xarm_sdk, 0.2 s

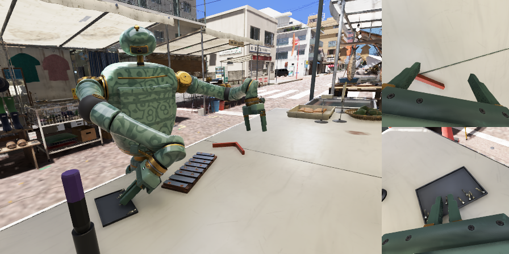R 554 -260 24, -22 -73 -64, -96 29 0, 12. L 504 412 103, 21 0 -98, 96 -18 20, 105. Base. Camera 1112 -370 374, -81 53 -25, 56 83 -5
right.set_servo_cartesian([554.4, -260.4, 24.2, -179.9, -49.9, -106.7])
right.set_gripper_position(95)
left.set_servo_cartesian([503.8, 411.6, 103.2, 168.2, -2.2, 79.9])
left.set_gripper_position(808)
base.move(0.0, 0.0, 0.0)

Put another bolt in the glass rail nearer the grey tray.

right.set_servo_cartesian([554.4, -260.2, 23.3, -179.9, -49.9, -112.2])
left.set_servo_cartesian([504.0, 411.6, 103.1, 168.2, -2.2, 79.9])
